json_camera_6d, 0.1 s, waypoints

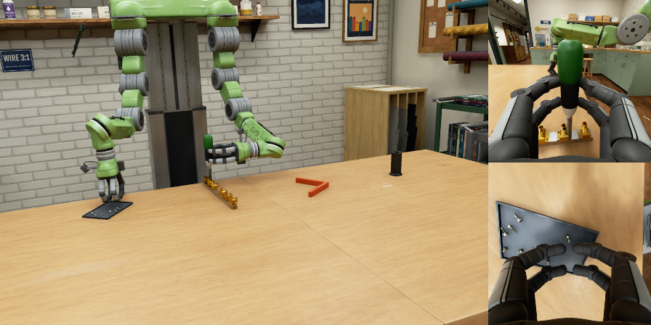R -439 130 1439, 10 96 25, -2 -25 97, 8, tips 18 -12 131, 18 12 131, -18 12 131, -18 -12 131. L -126 -28 1565, -96 12 -27, -29 -22 93, 22, tips 18 19 145, 18 -19 145, -18 -19 145, -18 19 145. Base. Camera 1242, -5 -97 -25
{"right": {"position": [-0.439, 0.130, 1.439], "rotation": [-0.995, 0.104, 0.005, -0.021, -0.246, 0.969], "gripper": 0.008, "thumb": [0.018, -0.012, 0.131], "index": [0.018, 0.012, 0.131], "middle": [-0.018, 0.012, 0.131], "ring": [-0.018, -0.012, 0.131]}, "left": {"position": [-0.126, -0.028, 1.565], "rotation": [-0.051, -0.969, -0.240, -0.292, -0.216, 0.932], "gripper": 0.022, "thumb": [0.018, 0.019, 0.145], "index": [0.018, -0.019, 0.145], "middle": [-0.018, -0.019, 0.145], "ring": [-0.018, 0.019, 0.145]}, "base": [0.000, 0.000, 0.000]}

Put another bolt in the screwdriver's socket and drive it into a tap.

{"right": {"position": [-0.439, 0.131, 1.438], "rotation": [-0.994, 0.105, 0.012, -0.015, -0.249, 0.968], "gripper": 0.008, "thumb": [0.018, -0.012, 0.131], "index": [0.018, 0.012, 0.131], "middle": [-0.018, 0.012, 0.131], "ring": [-0.018, -0.012, 0.131]}, "left": {"position": [-0.126, -0.026, 1.568], "rotation": [-0.057, -0.970, -0.235, -0.287, -0.209, 0.935], "gripper": 0.006, "thumb": [0.018, -0.011, 0.129], "index": [0.017, 0.024, 0.117], "middle": [-0.019, 0.025, 0.118], "ring": [-0.019, -0.026, 0.116]}, "base": [0.000, 0.001, 0.000]}
